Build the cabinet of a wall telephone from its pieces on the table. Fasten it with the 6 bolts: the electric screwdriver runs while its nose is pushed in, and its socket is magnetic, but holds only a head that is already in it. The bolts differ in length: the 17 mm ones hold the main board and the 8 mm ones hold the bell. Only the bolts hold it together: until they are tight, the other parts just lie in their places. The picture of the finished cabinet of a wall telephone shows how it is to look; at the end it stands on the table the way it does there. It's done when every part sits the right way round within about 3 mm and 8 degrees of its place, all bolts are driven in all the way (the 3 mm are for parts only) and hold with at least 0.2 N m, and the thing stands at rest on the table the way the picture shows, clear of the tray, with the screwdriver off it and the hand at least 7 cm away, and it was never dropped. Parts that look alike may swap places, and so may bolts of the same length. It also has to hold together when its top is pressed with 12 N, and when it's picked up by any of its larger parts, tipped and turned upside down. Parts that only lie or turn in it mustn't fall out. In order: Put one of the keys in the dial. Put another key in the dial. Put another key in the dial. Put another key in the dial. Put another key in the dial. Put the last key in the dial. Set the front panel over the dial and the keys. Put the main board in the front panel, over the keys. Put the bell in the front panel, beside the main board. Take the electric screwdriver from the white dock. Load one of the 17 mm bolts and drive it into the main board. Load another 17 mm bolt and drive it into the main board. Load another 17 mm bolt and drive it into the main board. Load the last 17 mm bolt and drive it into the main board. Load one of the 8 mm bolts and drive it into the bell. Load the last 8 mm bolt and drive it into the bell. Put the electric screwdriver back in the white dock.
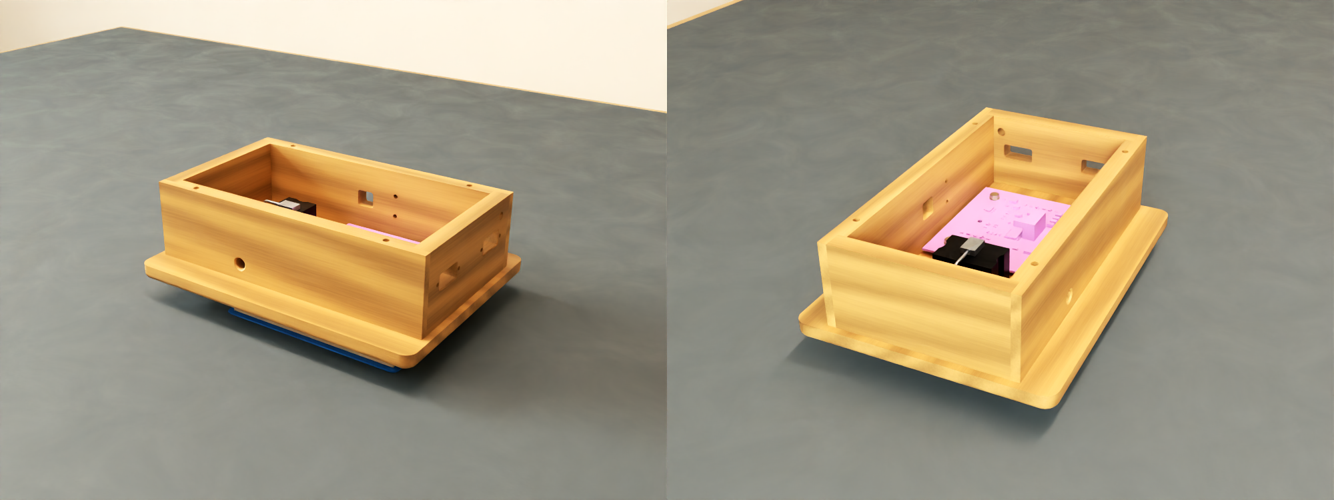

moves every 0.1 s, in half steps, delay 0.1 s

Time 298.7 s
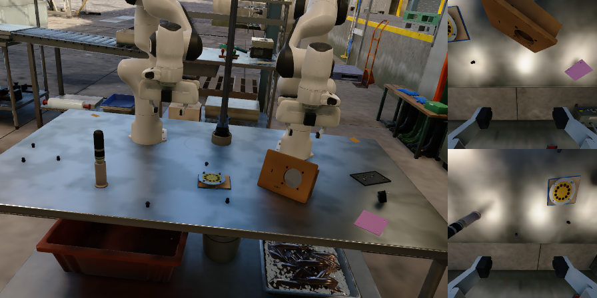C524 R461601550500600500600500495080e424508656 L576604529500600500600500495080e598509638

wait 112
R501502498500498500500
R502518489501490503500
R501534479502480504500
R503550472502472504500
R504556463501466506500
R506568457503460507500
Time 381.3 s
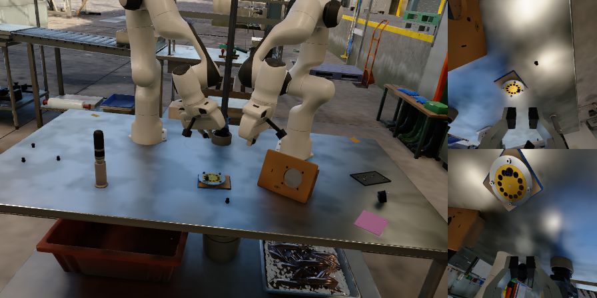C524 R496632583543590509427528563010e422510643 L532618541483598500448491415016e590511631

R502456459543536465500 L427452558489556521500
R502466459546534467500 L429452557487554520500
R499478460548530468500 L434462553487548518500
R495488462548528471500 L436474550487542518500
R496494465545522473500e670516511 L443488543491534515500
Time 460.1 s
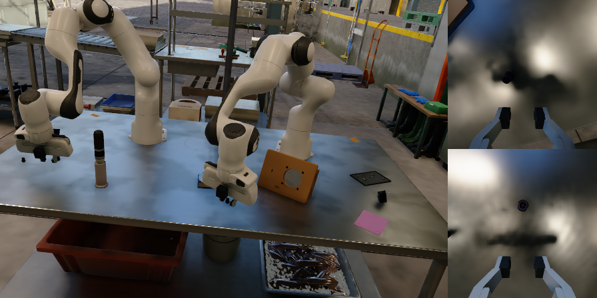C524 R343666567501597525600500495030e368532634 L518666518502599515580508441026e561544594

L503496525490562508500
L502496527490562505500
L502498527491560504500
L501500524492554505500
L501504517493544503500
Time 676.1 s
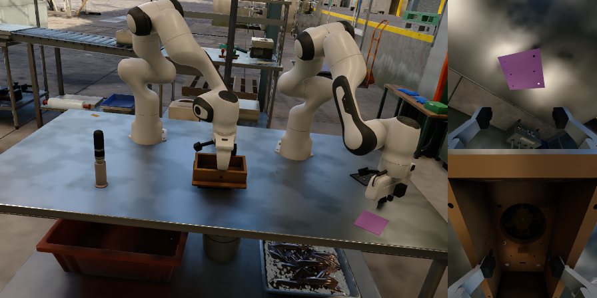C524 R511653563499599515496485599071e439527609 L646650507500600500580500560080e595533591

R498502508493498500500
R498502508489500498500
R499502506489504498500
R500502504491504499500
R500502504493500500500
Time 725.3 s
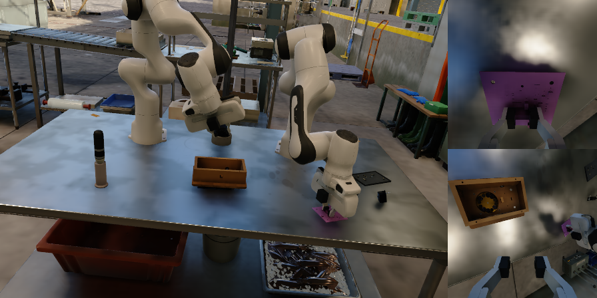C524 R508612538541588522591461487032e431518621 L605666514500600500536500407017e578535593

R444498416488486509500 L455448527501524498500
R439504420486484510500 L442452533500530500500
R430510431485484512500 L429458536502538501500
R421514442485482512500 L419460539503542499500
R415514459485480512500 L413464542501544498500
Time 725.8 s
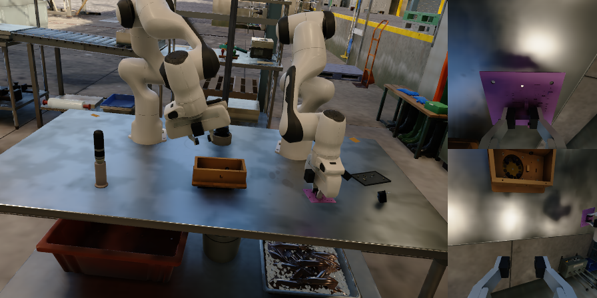C524 R492612517530594516595469505032e429523611 L592652521500600500512500401017e579523606

R409518477486480515500 L410468543500546500500
R406520496486482515500 L409474545502548501500
R404522514487482513500 L409478545502546501500
R407524532489482514500 L408480547502546501500
R414526544490482513500 L410484548502548501500
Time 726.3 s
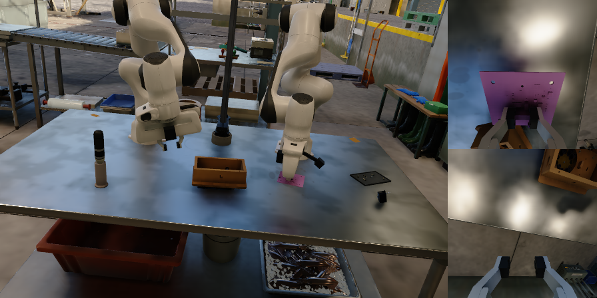C524 R467617512516598509595482526032e425521614 L568644533501600500469500405017e583516619

R419530551491484511500 L408486547499548502500
R423532556493486512500 L408488547499548502500
R433530555494488513500 L408488547502548501500
R438526547494490510500 L407490548502548501500
R448524538496492507500 L406496550500548500500
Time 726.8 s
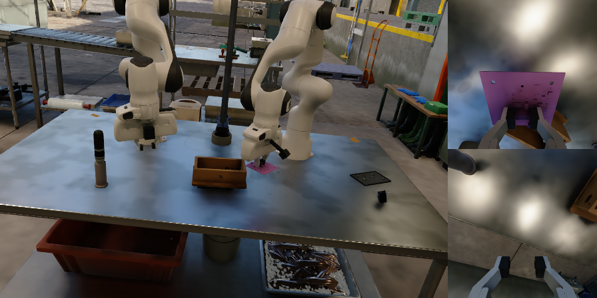C524 R446625526504600502591495541032e422515626 L543641546500600500430500429017e583514625

R461520532499494506500 L406504550500548500500e468504513
R478510520500496504500 L407510548500546500500
L410512548499546502500
L419518544501542503500
L429522539502538501500
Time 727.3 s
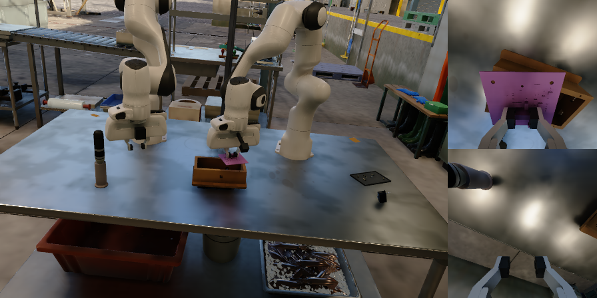C524 R437629532500600500589500546032e422513630 L518642559501600500406500467017e575515628

L444526529500530500500
L457526520499522502500
L474522512499512502500
L485518505500506500500
L494510501
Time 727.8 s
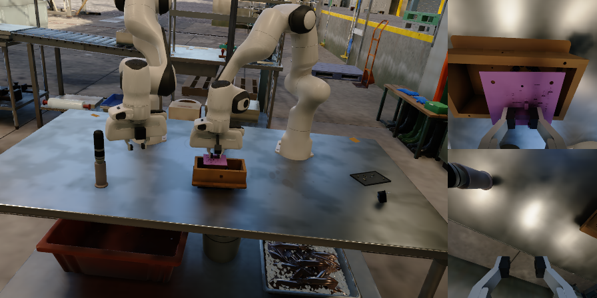C524 R437629532500600500589500546032e422513630 L504648567500600500400500492017e566519627

hold
L500500500
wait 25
L498502499
L497506498498502499500
L497508498
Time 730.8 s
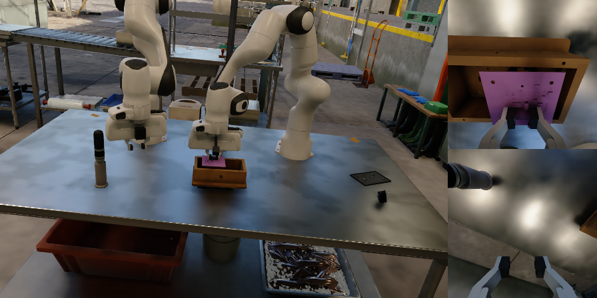C524 R437629532500600500589500546032e422513630 L503650567500600500400500493017e565520626

L496506500
L497502501499500502500
hold
hold
hold
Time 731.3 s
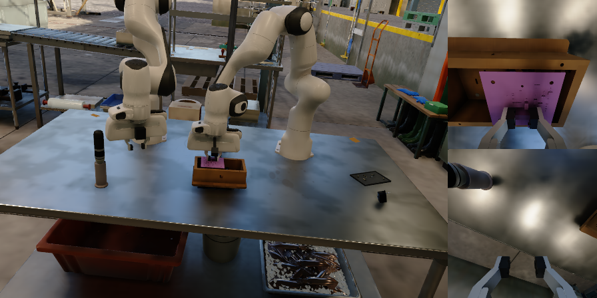C524 R437629532500600500589500546032e422513630 L502651566500600499400500494017e564521626

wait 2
L500504500
L500510500
L502518501501502498500
L503526499
L503534499500500500500
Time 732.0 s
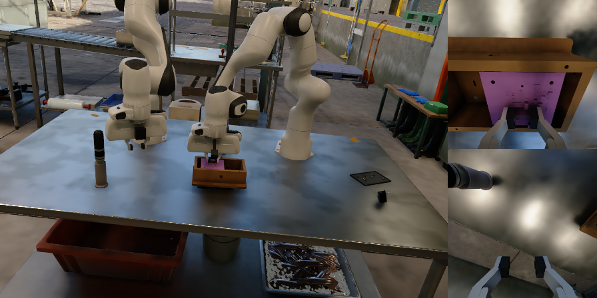C524 R437629532500600500589500546032e422513630 L502653567501600499400501495017e562522625

L500536500
L499532502e477516495
L500524500
L500516500
L500508500
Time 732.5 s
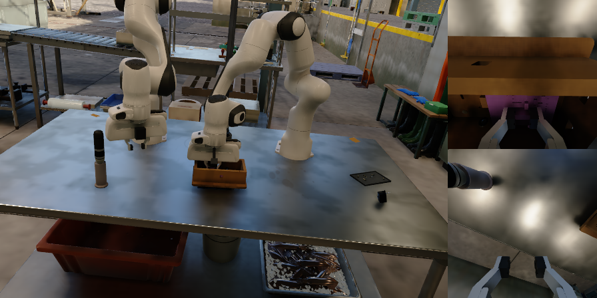C524 R437629532500600500589500546032e422513630 L503662567501600499400501494017e557526623

L502504501
L502502501
hold
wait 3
L500502500
L500506500
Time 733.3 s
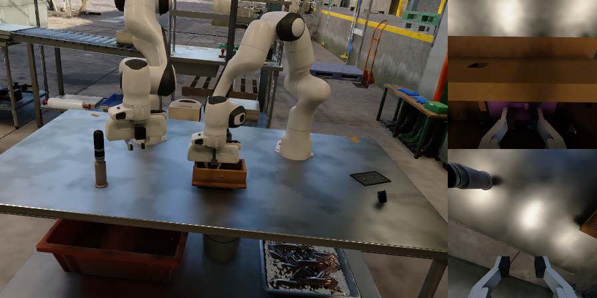C524 R437629532500600500589500546032e422513630 L503663567501600499400500495017e556526622

L500506500
L498504499
hold
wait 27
L501500498
hold
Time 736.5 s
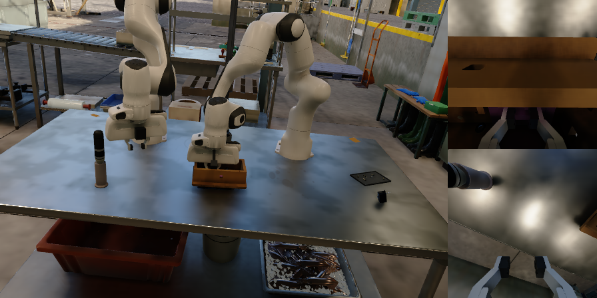C524 R437629532500600500589500546032e422513630 L503663567500600499400500495017e556527622

L503500499501498498500
L502502501
L500504500
hold
hold
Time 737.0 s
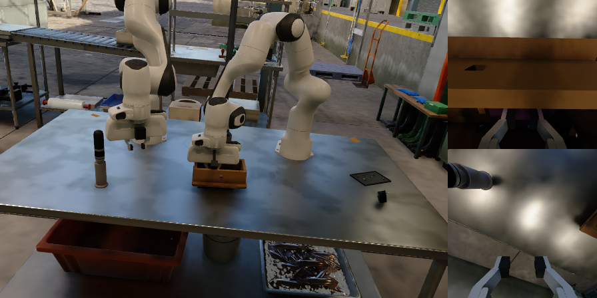C524 R437629532500600500589500546032e422513630 L503663566500600499400500494017e556527622

L502504501
hold
hold
hold
hold
hold
hold
hold
hold
hold
hold
hold
hold
hold
hold
hold
hold
hold
hold
hold
hold
hold
L502504501499500497515
L502504501499500497508
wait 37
L500496500
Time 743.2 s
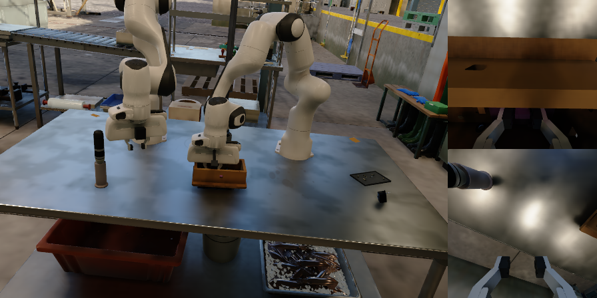C524 R437629532500600500589500546032e422513630 L503663566500600499400500494025e556527622

L500484500
L500468500
L500460500500500500500
L507454497500496500500
L517452496500492500500
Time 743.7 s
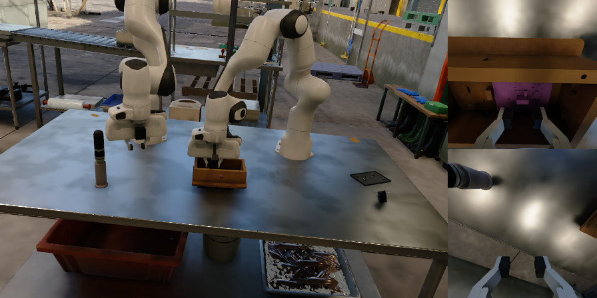C524 R437629532500600500589500546032e422513630 L503657567501600499400501493025e559524624

L532452494500486500500
L549458493500480500500
L566464480502470501500
L579470467502462501500
L585478454500458500500
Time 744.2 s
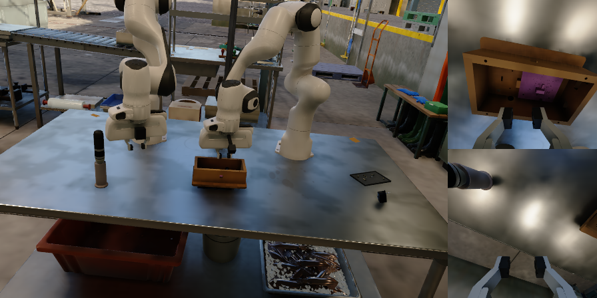C524 R437629532500600500589500546032e422513630 L516645563500600499404500474025e571516628

L584484451501456498500
L586488448501454498500
L587490446500454500528
L590492445500456500500
L594492447500460500535
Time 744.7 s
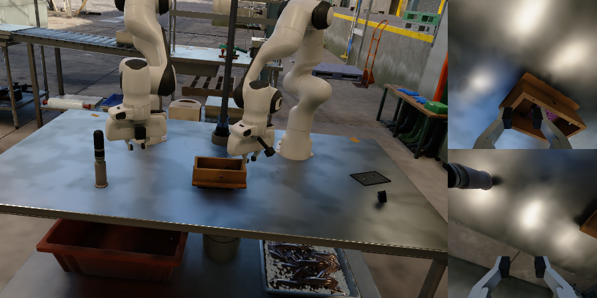C524 R437629532500600500589500546032e422513630 L539641549500600499423500436026e581514627

L596494451500462500500
L598498455500462500500
L600502460500462500500e509502489
L603504467500462500500
L604504472500464500500
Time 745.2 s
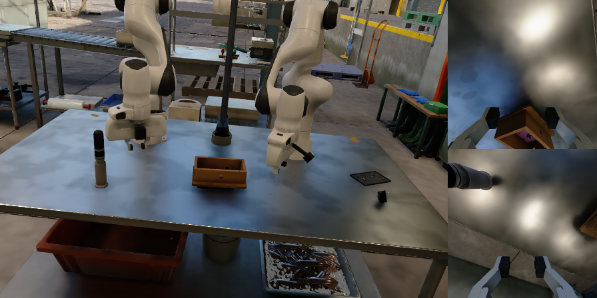C524 R437629532500600500589500546032e422513630 L566640537500600500452500413060e586513624

L607506475498464499500
L605504478499464497500
L604502484501464498500
L604502491500466500500
L606508500500464500500
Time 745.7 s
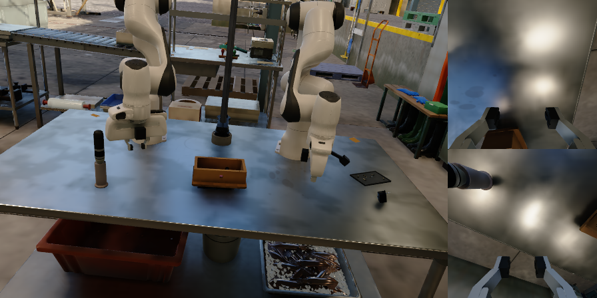C524 R437629532500600500589500546032e422513630 L594641531500600500484500401060e590514620

L608512508500464500500e508504486
L608512512500464500500
L607510514498462499500
L603510516499460497500
L600514521501460498500
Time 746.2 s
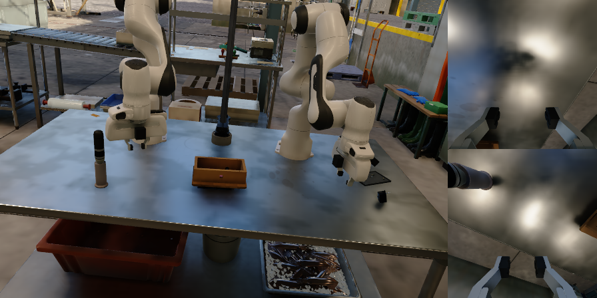C524 R437629532500600500589500546032e422513630 L623644534500600500519500402060e594515616

L600520529500460500500e504514470
L602524532500458500500
L599528533500456500500
L590526530501458498500
L579524525501462498500
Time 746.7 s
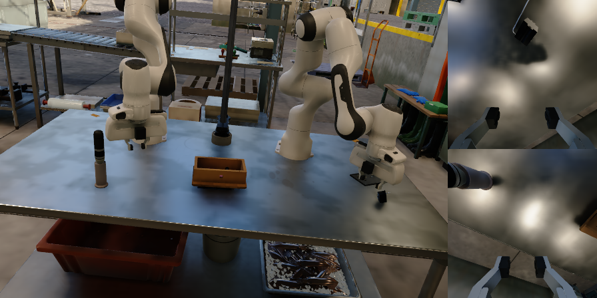C524 R437629532500600500589500546032e422513630 L650650542499600500556500417060e596519608

L564522518500470500500
L553522514500476500500
L530514504500486500500
L512506500
hold
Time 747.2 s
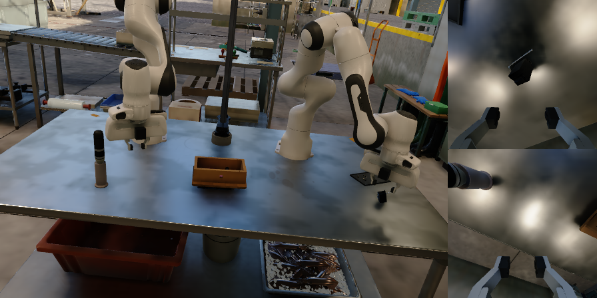C524 R437629532500600500589500546032e422513630 L664655545499600500573501432060e600524600

L500500500499500497500
hold
L500498500500500500500
hold
L500500500
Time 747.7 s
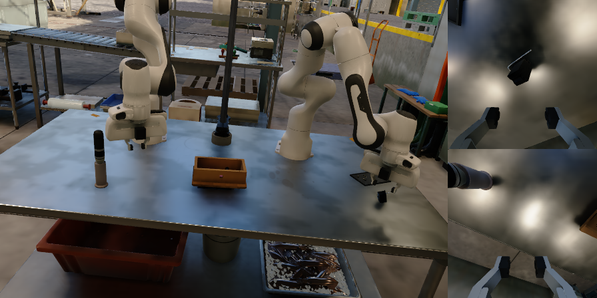C524 R437629532500600500589500546032e422513630 L664655545500600500573500432060e600525600

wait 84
L501500503500506500500
L502502504500520500500
L505506508500532500500
L505510510500540500500e508502498
L508510514500546500478
